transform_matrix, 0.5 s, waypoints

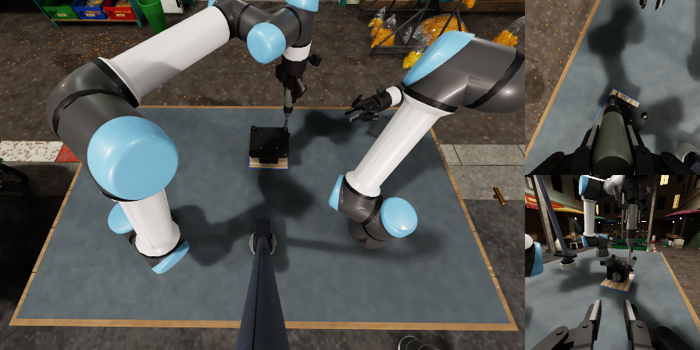R 505 -376 168, -37 91 -21, 93 38 0, 30. L 464 -91 313, 1 -2 -100, -88 -47 0, 36. Camera -99 1 842, 43 0 -90, 1 -100 0
right matrix: -0.077 0.927 -0.368 0.505 0.192 0.375 0.907 -0.376 0.978 -0.001 -0.207 0.168; gripper: 0.030
left matrix: 0.471 -0.882 0.006 0.464 -0.882 -0.471 -0.021 -0.091 0.022 0.005 -1.000 0.313; gripper: 0.036

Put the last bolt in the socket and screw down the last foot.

right matrix: -0.074 0.927 -0.367 0.504 0.178 0.375 0.910 -0.375 0.981 0.002 -0.192 0.167
left matrix: 0.471 -0.882 0.006 0.465 -0.882 -0.471 -0.021 -0.092 0.022 0.005 -1.000 0.309; gripper: 0.027
